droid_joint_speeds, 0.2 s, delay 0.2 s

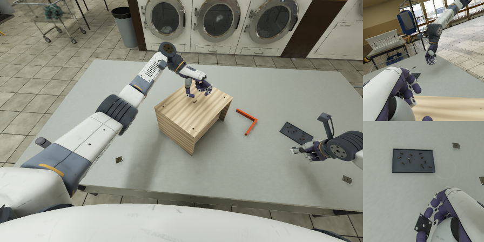R joints -13 79 -12 108 54 -56 106, 434 -459 113, 14 47 -87, 34 -85 -40, 13, tips 16 27 106, 18 67 107, 6 44 67, -10 42 59, -21 41 54. L joints 62 1 -34 41 93 -97 -61, 576 -34 262, -42 -29 -86, 7 93 -35, 26, tips 16 -18 107, 16 -76 108, 6 -43 74, -10 -40 66, -21 -39 60. Torso joints 771. Base. Camera 123 6 713, 58 5 -81, 9 -100 0

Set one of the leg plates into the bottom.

[0.03, -0.13, 0.17, 0.22, 0.42, 0.12, 0.17, 0.89, 0.000, 0.000, 0.000, 0.000, 0.000, 0.000, 0.000, 0.000, 0.000, 0.000, 0.000, 0.000, 0.000, 0.000, 0.000, -0.26, 0.08, 0.17, 0.36, 0.13, 0.17, 0.53, 0.72, 0.000, 0.000, 0.000, 0.000, 0.000, 0.000, 0.000, 0.000, 0.000, 0.000, 0.000, 0.000, 0.000, 0.000, 0.000, 0.000, 0.000, 0.000, 0.00]
